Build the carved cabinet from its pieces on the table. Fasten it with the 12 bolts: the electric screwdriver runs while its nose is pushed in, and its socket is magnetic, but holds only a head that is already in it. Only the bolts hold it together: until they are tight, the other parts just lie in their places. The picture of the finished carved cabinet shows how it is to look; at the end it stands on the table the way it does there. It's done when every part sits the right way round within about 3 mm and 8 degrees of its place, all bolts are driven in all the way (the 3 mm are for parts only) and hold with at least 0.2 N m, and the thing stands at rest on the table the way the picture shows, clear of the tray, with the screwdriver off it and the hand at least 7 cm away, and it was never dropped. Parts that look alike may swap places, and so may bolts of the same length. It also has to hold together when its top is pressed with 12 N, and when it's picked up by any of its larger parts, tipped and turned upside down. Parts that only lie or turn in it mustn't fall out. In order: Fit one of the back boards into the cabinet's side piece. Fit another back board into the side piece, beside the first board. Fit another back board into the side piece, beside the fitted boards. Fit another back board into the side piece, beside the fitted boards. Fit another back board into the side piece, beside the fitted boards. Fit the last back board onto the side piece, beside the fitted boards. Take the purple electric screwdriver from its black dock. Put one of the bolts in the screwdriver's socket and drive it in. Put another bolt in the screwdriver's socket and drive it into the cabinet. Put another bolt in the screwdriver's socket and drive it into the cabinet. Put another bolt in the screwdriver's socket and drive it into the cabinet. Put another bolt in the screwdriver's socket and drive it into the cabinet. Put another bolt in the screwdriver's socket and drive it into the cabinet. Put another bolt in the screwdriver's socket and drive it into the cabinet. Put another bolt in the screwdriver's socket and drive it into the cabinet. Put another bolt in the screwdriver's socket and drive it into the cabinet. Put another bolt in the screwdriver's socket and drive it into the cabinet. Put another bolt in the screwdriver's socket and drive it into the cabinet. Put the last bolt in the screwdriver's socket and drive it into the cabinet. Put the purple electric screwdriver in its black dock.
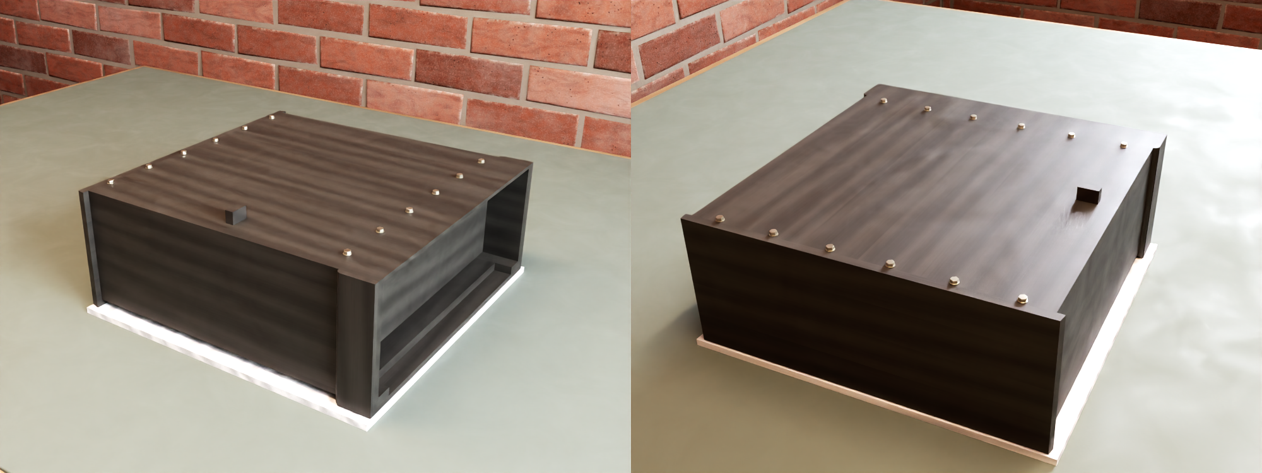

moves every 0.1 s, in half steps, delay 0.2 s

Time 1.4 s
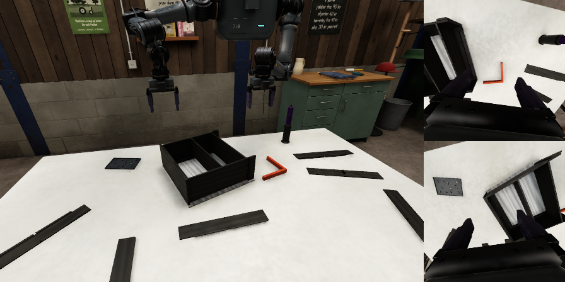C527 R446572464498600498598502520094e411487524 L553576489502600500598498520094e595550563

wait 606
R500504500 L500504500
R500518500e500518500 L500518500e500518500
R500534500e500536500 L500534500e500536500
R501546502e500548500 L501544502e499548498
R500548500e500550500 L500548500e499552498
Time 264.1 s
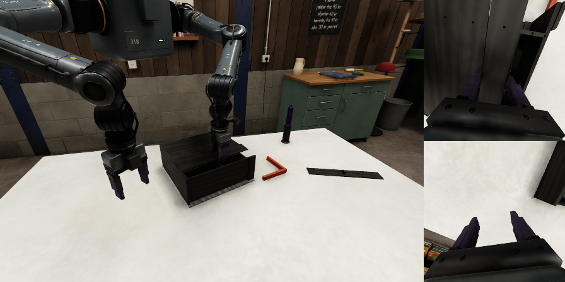C527 R442596367500600498560501580068e378493364 L503613439496599512550512414053e520506490

hold
hold
L499500498500500500500
hold
hold
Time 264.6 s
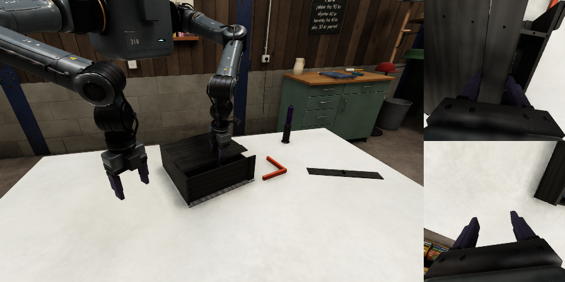C527 R442596367500600498560501580068e378493364 L503613439495599511550512414053e521506491

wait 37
L500500500
L500500500500500500514
L500500500500500500505
hold
hold
hold
hold
hold
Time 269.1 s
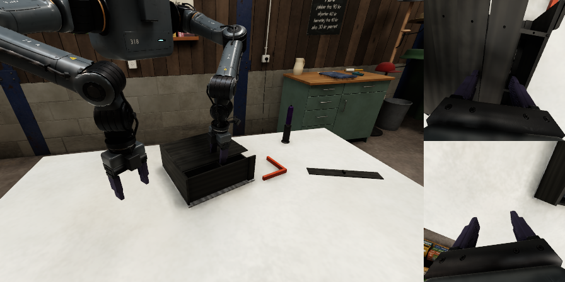C527 R442596367500600498560501580068e378493364 L503614439495599511550512414067e521506491

L499500503
L497500505
hold
L499500503
hold
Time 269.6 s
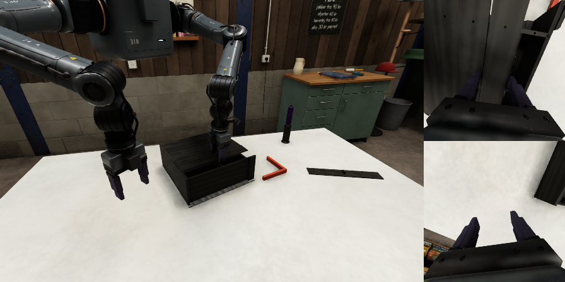C527 R442596367500600498560501580068e378493364 L503613439495599511550512414058e521506491

L499500503
hold
L500500500
L501500497
hold
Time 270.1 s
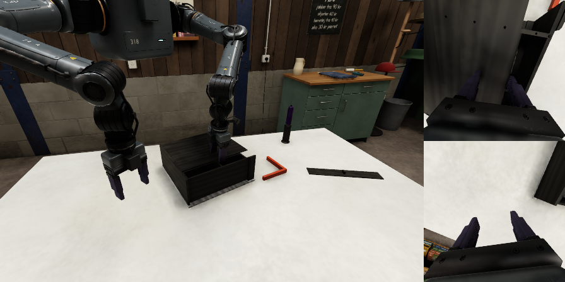C527 R442596367500600498560501580068e378493364 L503613439495599511550512414059e522506492

L501500497
hold
hold
hold
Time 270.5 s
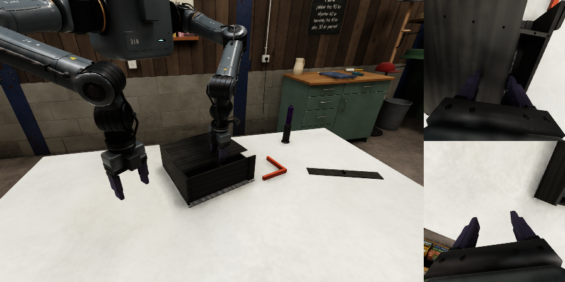C527 R442596367500600498560501580068e378493364 L503613439495599511550512414058e521506491

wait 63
L500500500500500500510
L500486500
L499468498
R500500500 L501450497492500496500e526462515
L503438497485500492500
L503440497482500491500
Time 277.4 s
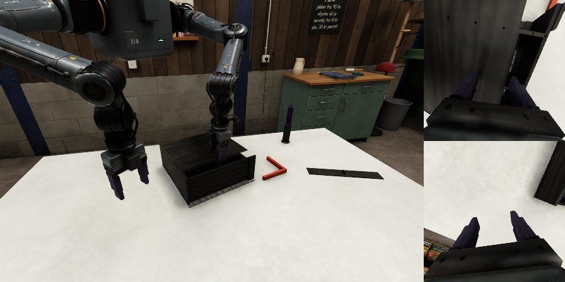C527 R442596367500600498560501580068e378493364 L503610439495599511550512414068e522504492

L503450497486500494500
L501470497492500496500
hold
L497498499
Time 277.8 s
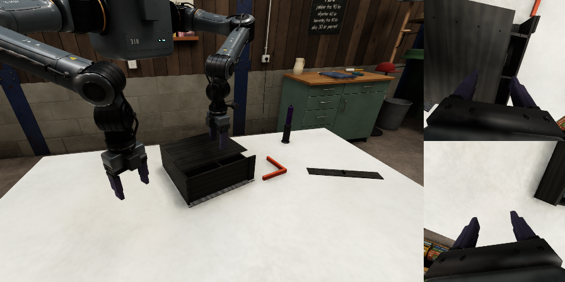C527 R442596367500600498560501580068e378493364 L504597438500600499550499413068e530496498

hold
L500500500
B500501498
B502506491
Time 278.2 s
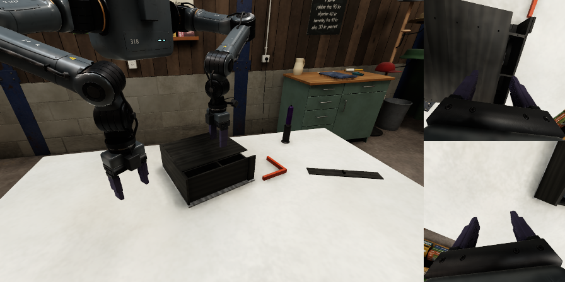C527 R442596367500600498560501580068e378493364 L504596438502600498550498414068e530495498

B504512480
B507519469
B509525460
B511530451
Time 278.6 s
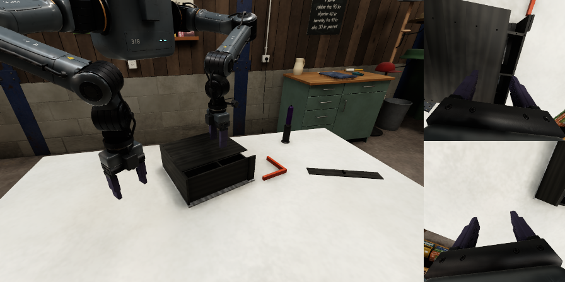C527 R440596368500600498562501578068e376493367 L504596437501600498547498412068e532495496

B513534443
B515538436
B517542430
B518544427
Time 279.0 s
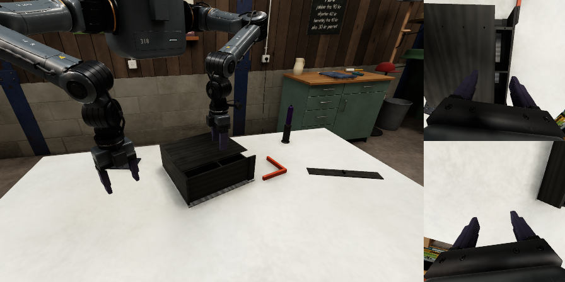C527 R432596373500600498573501568068e368493382 L505596432501600498534498406068e541495486

B519545425
B519546424
B518545424
B517544427
